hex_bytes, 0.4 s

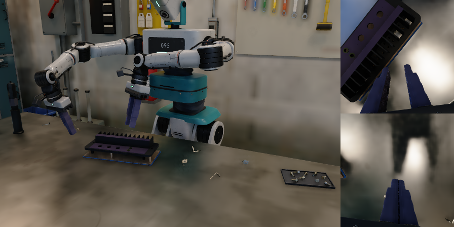R -428 451 1202, 26 94 21, -79 8 61, 0. L -165 396 1147, -21 96 -16, -53 2 85, 28. Base. Camera 495, 0 29 96, 100 0 0

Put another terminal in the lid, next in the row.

6116218B97FD588D70FFF8E19E284F897A0DE31C70800800800
